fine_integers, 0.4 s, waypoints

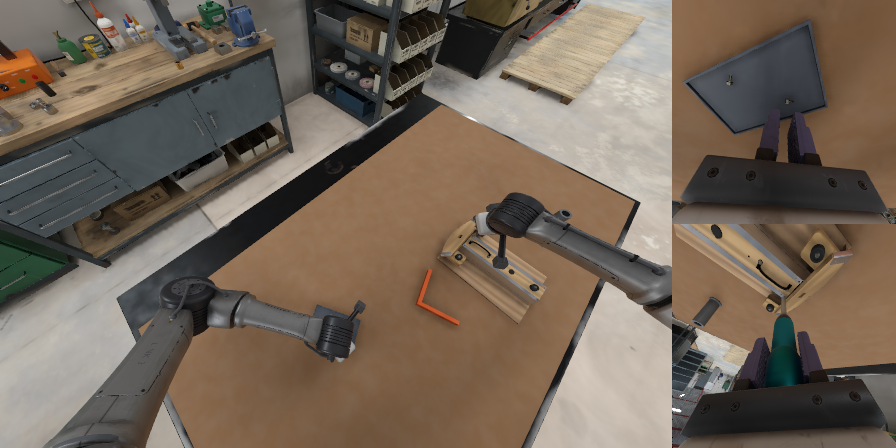R 538 -431 212, 33 -32 -89, 5 95 -32, 34. L 261 1 43, 0 0 -100, -78 -63 0, 14. Base. Head 0 60. Camera 227 0 767, 50 0 -87, 0 -100 0
53812,-43126,21209,-101,27584,-4687,3399,26121,146,4273,-28309,13538,3,1424,0,0,0,13,10458

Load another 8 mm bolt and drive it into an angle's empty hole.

54195,-43536,22649,-106,27912,-4341,0,26150,101,4247,-28308,13543,-4,1424,-4,-3,-2,22,10455
